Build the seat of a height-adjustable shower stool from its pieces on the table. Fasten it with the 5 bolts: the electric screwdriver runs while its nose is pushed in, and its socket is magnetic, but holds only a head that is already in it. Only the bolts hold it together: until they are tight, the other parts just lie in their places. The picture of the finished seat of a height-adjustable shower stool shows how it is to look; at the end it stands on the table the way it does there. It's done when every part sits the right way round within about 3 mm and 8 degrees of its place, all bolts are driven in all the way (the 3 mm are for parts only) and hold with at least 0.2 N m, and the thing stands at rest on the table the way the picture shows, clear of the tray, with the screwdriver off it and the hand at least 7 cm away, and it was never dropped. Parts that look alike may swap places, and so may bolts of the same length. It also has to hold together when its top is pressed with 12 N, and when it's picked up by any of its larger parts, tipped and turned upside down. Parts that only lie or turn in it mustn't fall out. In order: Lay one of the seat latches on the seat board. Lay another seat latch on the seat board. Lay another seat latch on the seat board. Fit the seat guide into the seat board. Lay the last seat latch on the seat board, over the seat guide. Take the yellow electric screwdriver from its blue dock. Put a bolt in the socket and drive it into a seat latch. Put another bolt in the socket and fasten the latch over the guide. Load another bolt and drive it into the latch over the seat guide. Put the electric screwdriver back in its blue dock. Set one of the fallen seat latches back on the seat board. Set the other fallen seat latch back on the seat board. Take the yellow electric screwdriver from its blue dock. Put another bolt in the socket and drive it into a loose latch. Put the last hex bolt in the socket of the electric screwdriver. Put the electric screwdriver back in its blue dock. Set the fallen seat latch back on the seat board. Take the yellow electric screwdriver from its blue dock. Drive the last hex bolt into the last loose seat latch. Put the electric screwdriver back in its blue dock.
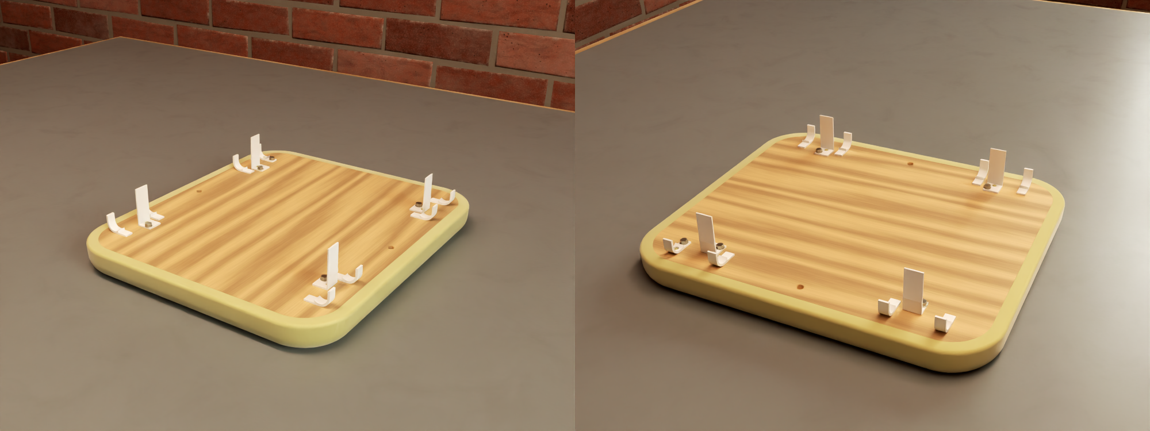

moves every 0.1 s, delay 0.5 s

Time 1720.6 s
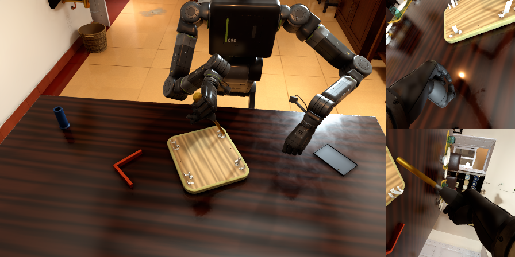C542 R498668443423548459541490410000t516554618i526546624m505538619r490539573l478537570e479691523 L601720456507598518574483565000t517463607i519443608m506457572r490460566l479461559e667666517

Ri497487494 L544507480493504504500
Ri494489495 L542507479492503503500t500501500i499499500
R499498501t504511495i496486494 L538508478492503503500
L536508478492503503500i500499500
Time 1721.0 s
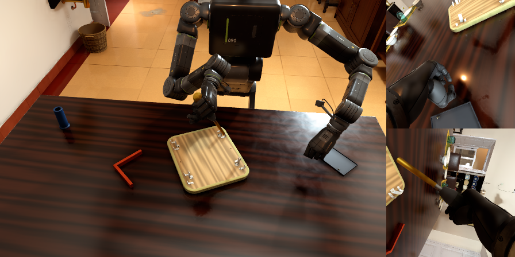C542 R498668443423548459541490410000t514555618i521548625m505537618r490539573l478537570e479691523 L621722451502599513578491561000t517464606i519442608m506456574r490460566l479461559e674661525

L527506482493502502500
L517503488495501501500
Rt507512494 L508500495
hold
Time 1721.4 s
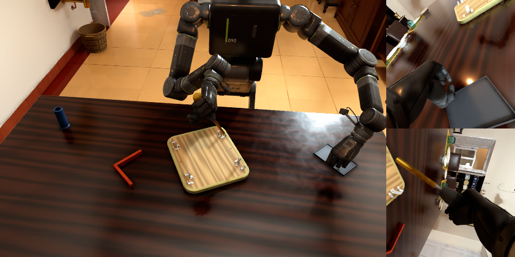C542 R498668443423548459541490410000t514554618i522549625m505537618r490539573l478537570e479691523 L640725442496600503582502558001t517465606i518441608m506456574r490460566l479461559e674663526

hold
L499499501
Rt506512494
hold
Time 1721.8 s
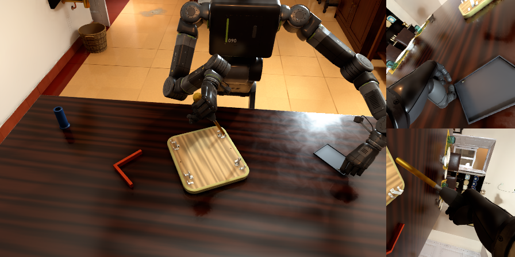C542 R498668443423548459541490410000t512553618i519548625m505537618r490539573l478537570e479691523 L650728434492600495583510555001t517465606i518441608m506456574r490460566l479461559e670666522

hold
hold
Ri500486494
Rt506512495
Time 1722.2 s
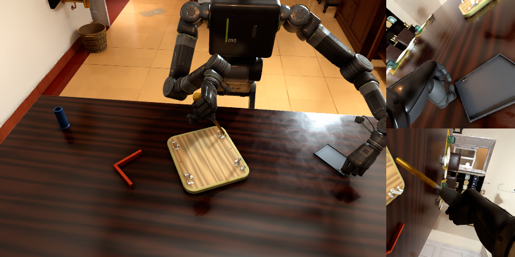C542 R497668443423548459541490410000t513553618i519548625m505537618r490539573l478537570e479691523 L650728434492600495583509555001t517465606i518441608m506456574r490460566l479461559e670666521

hold
Rt504511495i497488495
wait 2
Ri497487494
hold
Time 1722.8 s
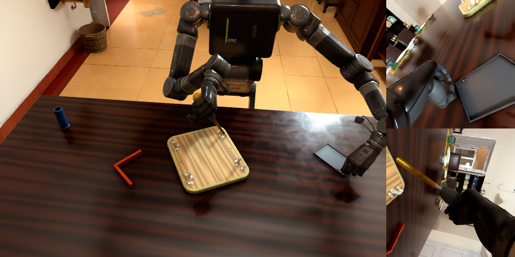C542 R497668443423548459541490410000t514554618i523548625m505537618r490539573l478537570e479691523 L650728434492600495583509555001t517465606i518441608m506456574r490460566l479461559e670666521

hold
Rt502511494i494488495
hold
hold
Rt505512495i499487494
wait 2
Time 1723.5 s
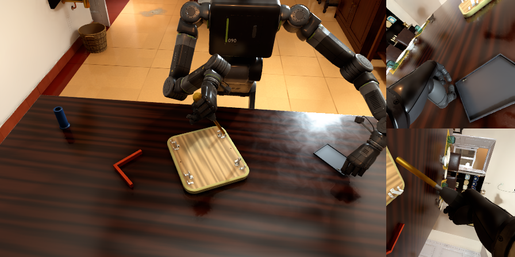C542 R497668443423548459541490410000t515554618i525548625m505538618r490539573l478537570e479691523 L650728434492600495583509555001t517465606i518441608m506456574r490460566l479461559e670666521

hold
Rt505511494
hold
hold
